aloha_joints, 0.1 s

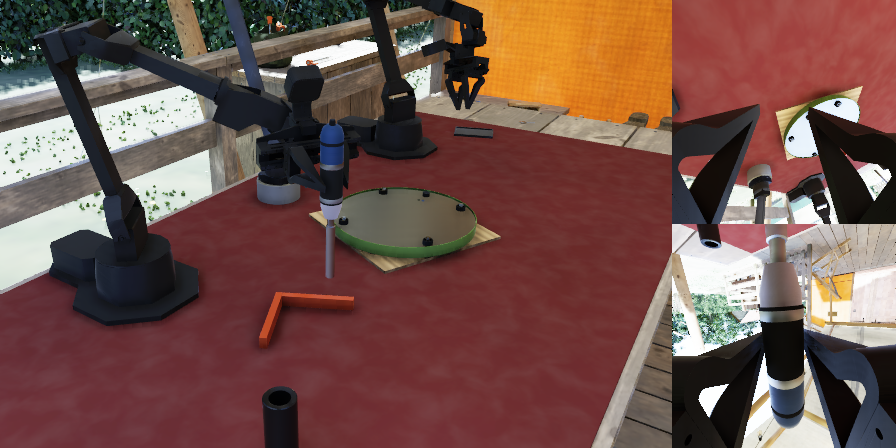R joints 37 -14 128 -89 68 -67, 435 -423 274, 83 -54 -17, 54 84 0, 31. L joints 18 -25 124 17 70 64, 296 336 190, 12 -33 -94, 76 -58 30, 44. Camera 879 -1085 589, -50 75 -43, 83 55 0
[0.306, -0.443, 2.161, 0.304, 1.216, 1.115, 0.67, 0.647, -0.239, 2.242, -1.559, 1.185, -1.172, 0.47]

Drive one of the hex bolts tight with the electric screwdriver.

[0.306, -0.443, 2.161, 0.304, 1.216, 1.115, 0.67, 0.783, -0.246, 2.251, -1.536, 1.222, -1.170, 0.40]
